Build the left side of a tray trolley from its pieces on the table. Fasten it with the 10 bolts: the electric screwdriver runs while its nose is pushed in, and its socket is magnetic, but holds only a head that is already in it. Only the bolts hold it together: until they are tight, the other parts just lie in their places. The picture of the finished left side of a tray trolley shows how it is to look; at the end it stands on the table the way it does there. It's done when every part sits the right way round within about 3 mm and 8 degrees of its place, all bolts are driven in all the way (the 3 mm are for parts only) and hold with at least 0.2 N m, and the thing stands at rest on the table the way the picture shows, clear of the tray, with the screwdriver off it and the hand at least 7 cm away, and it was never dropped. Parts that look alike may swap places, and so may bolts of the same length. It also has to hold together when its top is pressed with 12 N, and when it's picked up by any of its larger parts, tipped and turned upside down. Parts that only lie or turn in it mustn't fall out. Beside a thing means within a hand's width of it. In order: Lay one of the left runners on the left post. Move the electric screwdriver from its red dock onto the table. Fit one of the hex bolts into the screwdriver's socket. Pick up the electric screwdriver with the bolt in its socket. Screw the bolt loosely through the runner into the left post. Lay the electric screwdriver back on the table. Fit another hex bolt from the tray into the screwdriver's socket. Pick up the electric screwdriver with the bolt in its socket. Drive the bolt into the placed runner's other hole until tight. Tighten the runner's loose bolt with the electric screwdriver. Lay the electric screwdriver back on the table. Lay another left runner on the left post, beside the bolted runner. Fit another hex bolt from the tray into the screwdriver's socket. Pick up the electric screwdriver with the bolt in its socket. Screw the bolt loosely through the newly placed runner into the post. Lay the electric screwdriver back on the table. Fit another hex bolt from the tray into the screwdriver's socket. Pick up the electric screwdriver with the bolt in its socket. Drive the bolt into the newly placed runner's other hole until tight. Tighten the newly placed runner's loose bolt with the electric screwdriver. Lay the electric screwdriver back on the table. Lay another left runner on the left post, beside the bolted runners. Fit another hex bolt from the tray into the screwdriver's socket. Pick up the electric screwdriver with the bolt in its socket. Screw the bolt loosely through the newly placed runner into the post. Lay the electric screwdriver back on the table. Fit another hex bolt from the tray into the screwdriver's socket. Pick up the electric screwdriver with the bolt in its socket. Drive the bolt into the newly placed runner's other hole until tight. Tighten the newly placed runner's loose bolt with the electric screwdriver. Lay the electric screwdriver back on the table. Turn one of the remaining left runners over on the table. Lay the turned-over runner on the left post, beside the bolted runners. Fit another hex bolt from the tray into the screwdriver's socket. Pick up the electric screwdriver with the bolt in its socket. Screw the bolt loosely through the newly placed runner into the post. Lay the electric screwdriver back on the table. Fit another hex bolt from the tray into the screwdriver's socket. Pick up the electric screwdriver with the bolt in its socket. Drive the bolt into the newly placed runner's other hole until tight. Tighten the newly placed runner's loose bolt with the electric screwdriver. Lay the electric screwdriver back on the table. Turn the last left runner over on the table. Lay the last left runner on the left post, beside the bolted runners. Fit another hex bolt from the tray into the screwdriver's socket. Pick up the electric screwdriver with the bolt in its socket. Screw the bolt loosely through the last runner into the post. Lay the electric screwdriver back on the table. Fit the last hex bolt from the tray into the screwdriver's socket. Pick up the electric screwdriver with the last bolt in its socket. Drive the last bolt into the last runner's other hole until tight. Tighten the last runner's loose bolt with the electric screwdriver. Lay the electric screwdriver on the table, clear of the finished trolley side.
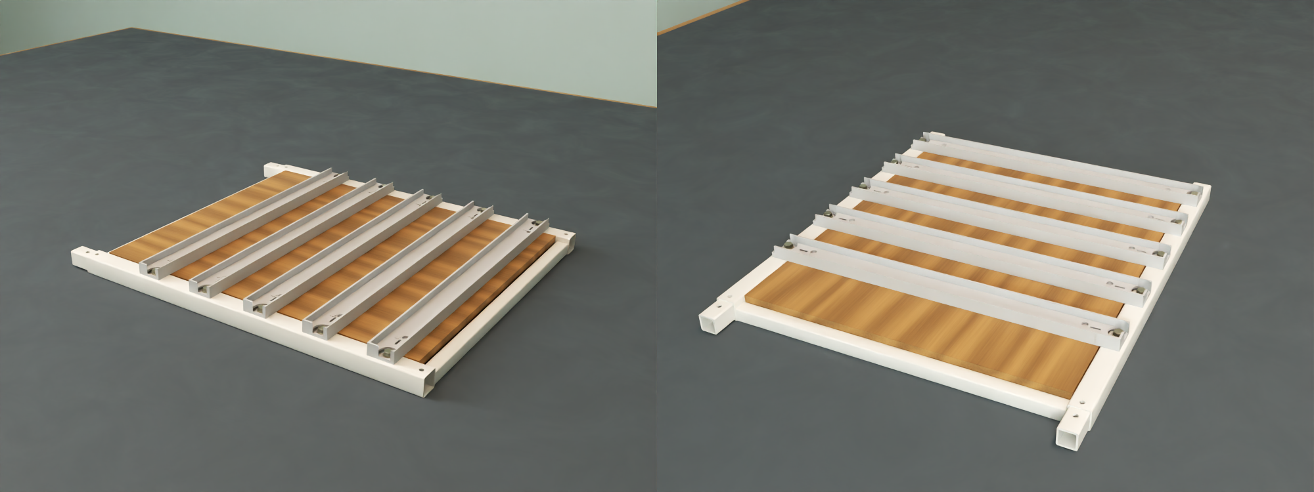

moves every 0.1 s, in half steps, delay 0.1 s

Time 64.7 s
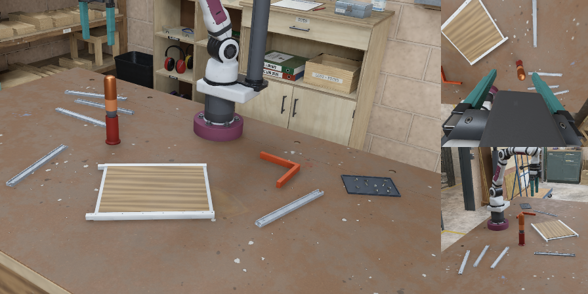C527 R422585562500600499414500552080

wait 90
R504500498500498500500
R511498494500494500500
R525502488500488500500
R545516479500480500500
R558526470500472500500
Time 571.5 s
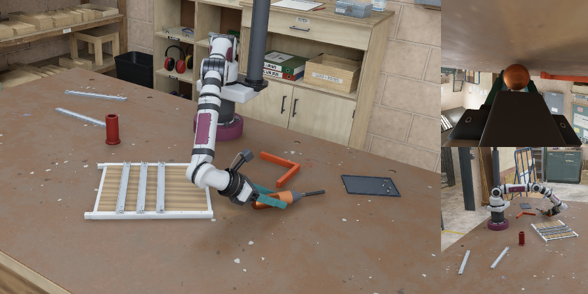C527 R549665506582548532464501593037

R497430497486498501500
R496418496479498499500
R491412492472496501500
R484408485468494503500
R474416473462492506500
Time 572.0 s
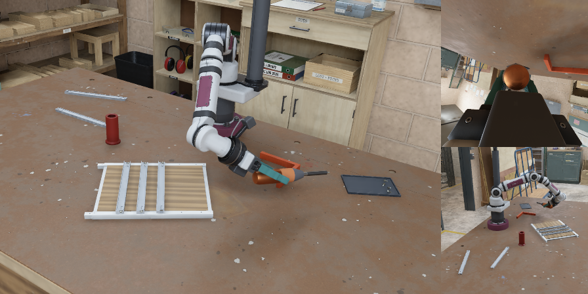C527 R547645504580556522461520590037

R462432459454492509500
R453452445449490510500
R448474435447490513500
R444490431448488517500
R439498430448486520500
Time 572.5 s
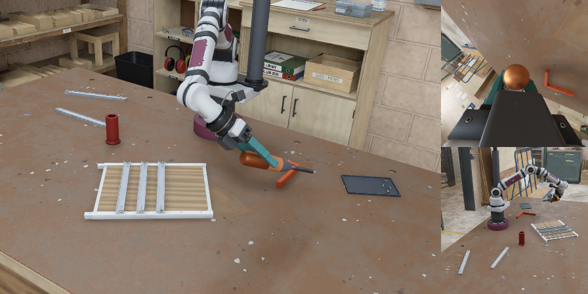C527 R534634489571570500449552569037

R435500432451484523500
R433502437453484527500
R427500449454482529500
R421498462457480531500
R414494478460480534500
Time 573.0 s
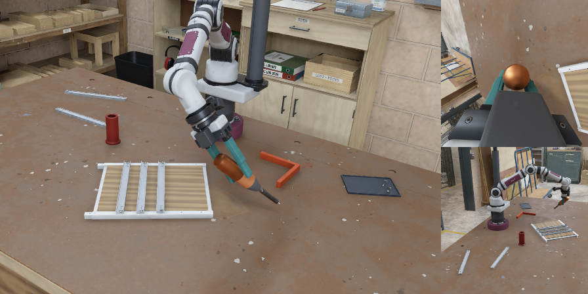C527 R516634474553582478425558533037

R412492495463478537500
R414490510467478538500
R416486523472478539500
R419480531476478540500
R419476537482478540500
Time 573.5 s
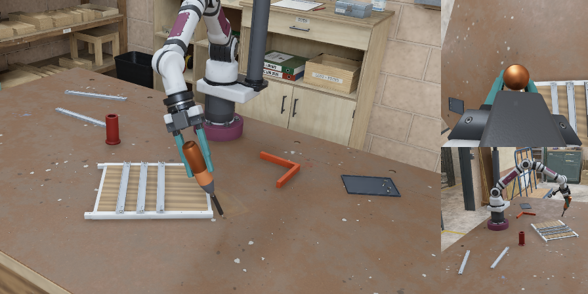C527 R493631477529587460405532502037

R422474537484480537500
R426474530487482534500
R436482519491484530500
R452494510495490523500
R470504505496494513500
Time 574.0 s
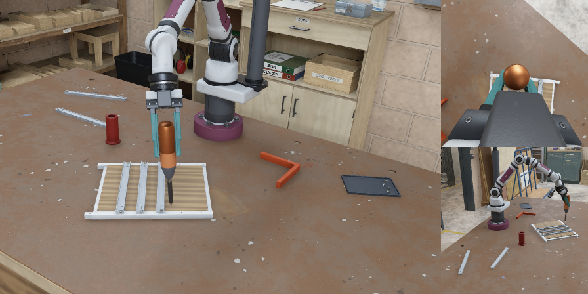C527 R476627484509588454401503485037

R487508502
R497508500
hold
hold
hold
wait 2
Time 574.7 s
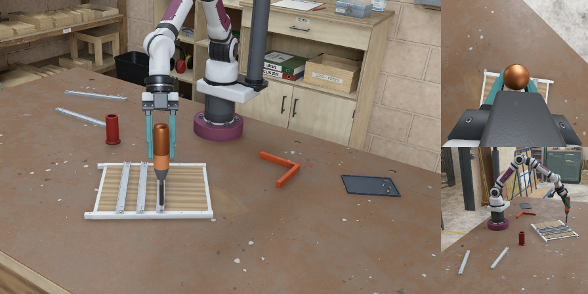C527 R474629484508588453401501484037

hold
hold
hold
hold
hold
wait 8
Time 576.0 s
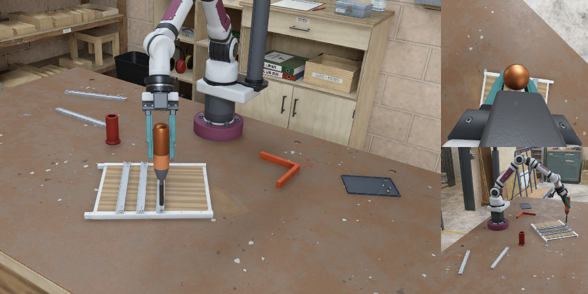C527 R474629484508588453401501484037

hold
R499502501
R499506501
R499508501
R499508501
R499506501
R500504500
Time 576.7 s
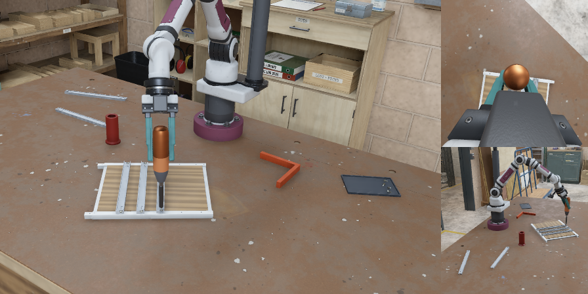C527 R474631484508588453401501484037

R500502500
hold
R501500501
R501502501
hold
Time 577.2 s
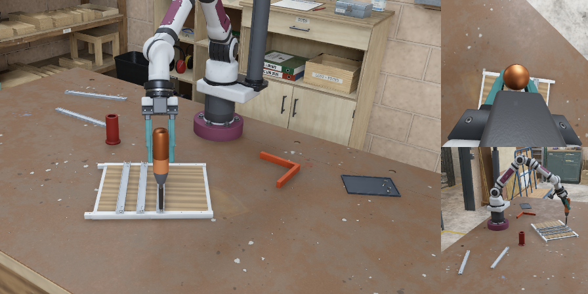C527 R474632485508588453401501484037

R500500500
R500500500
R500500500
hold
hold
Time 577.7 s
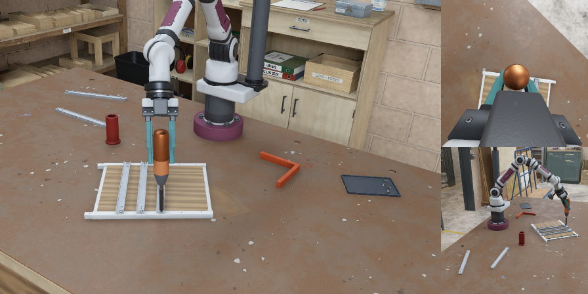C527 R474633485508588453401501484037

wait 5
R500500500
R500502500
R499502501
R497500500
hold
R499502499
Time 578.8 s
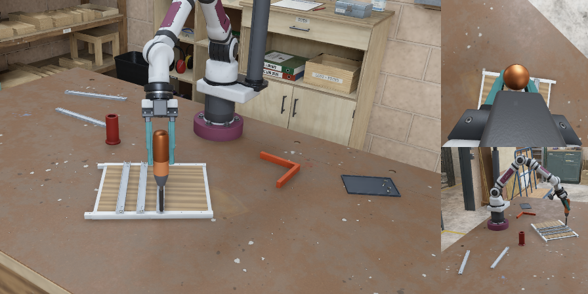C527 R474633484509588453401501484037

R500502497500500503500
hold
R501500499
R501500499
R503500500
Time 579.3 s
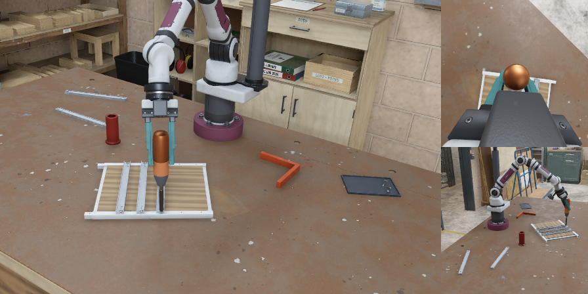C527 R474633484508588454401501484037

hold
R501502501
hold
R500500503
R497500503
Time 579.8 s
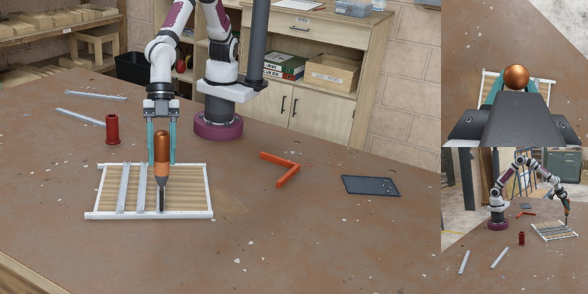C527 R474633484508588453401500484037

R496502502
R496502499
R496502499
hold
R496500499
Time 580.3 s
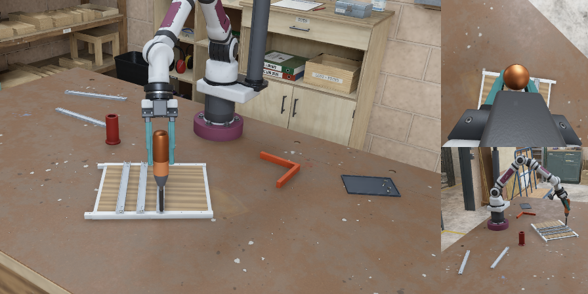C527 R474633485509588453401502484037

hold
hold
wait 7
R499502499
R503504500
R504506498
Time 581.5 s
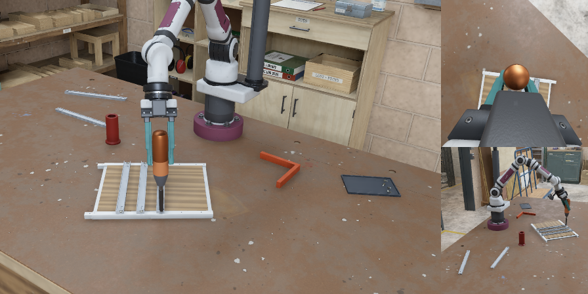C527 R474633484509588454401502484037

hold
R501506499
hold
R500506500
hold
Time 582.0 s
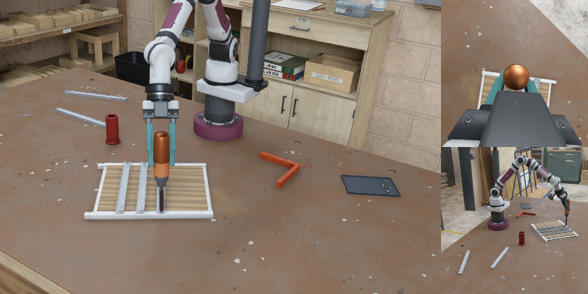C527 R474634484508588454401501484037

R500506500
hold
R501506499
R501506499
R500508500
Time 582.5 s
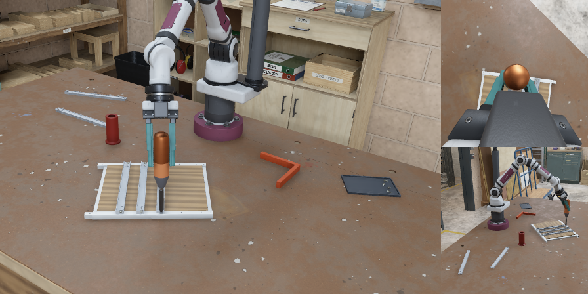C527 R474634484508588454401500484037

hold
hold
hold
R501506499
R501508499
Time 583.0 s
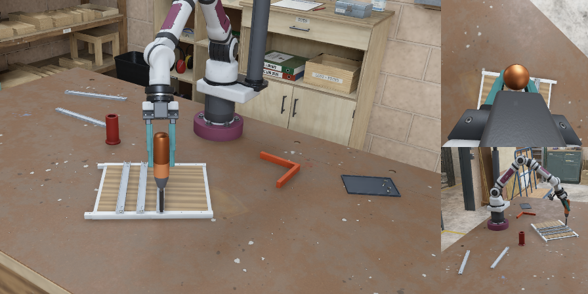C527 R474634484508588453401501484037

hold
hold
hold
hold
R500508500
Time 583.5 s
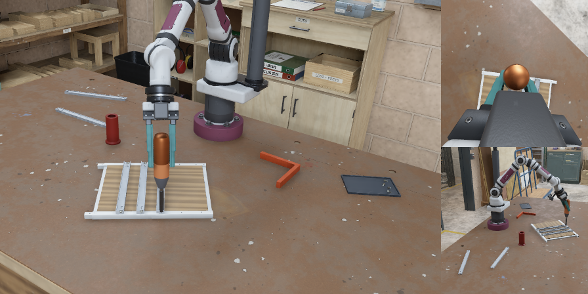C527 R474635484508588454401500484037

hold
hold
hold
hold
hold
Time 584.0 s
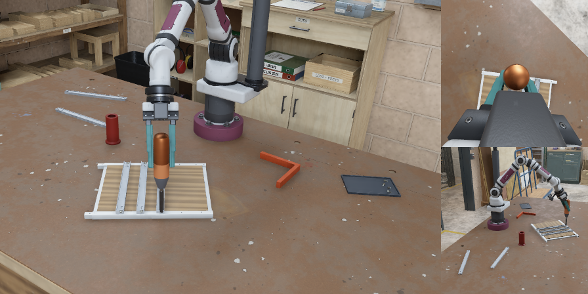C527 R474635484508588453401501484037

R501508499
hold
hold
hold
R500508500
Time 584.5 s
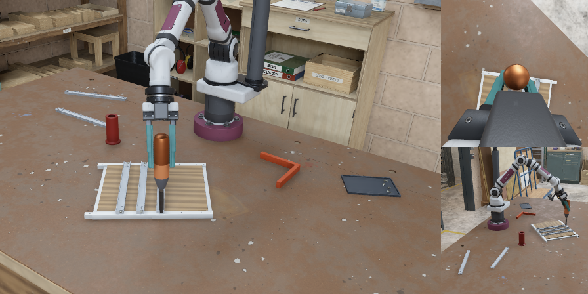C527 R474635484508588454401500484037

hold
hold
hold
hold
hold
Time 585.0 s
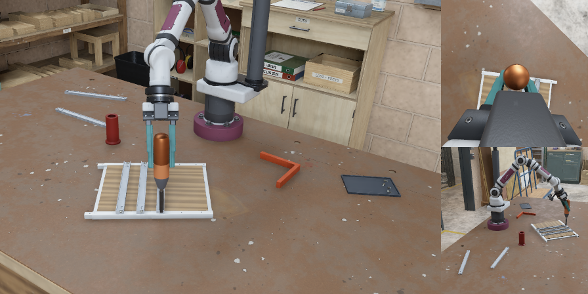C527 R474635484508588453401501484037

hold
hold
hold
hold
hold
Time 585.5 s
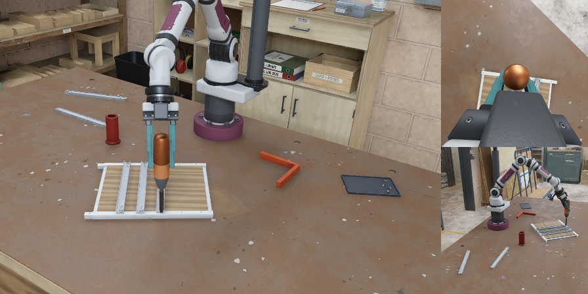C527 R474635484508588453401501484037

hold
hold
hold
R500500500
R497494503499500499500
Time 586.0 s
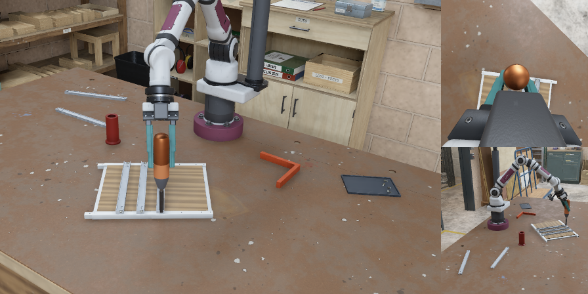C527 R474635484508588453401501484037

R485496513490500488500
R471500525484500477500
R466504531482500472500
R464508532483500474500
R466510531485500475500
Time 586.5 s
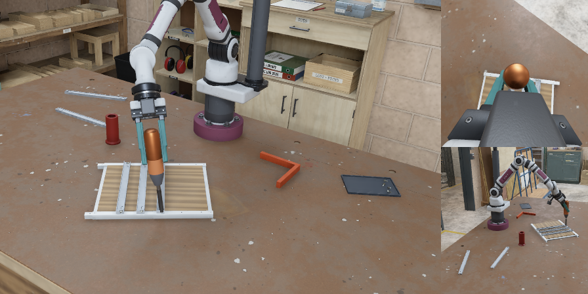C527 R468634489524576440403516482036

R470510529485500478500
R482502519492500488500
R493494507
R499494501
hold
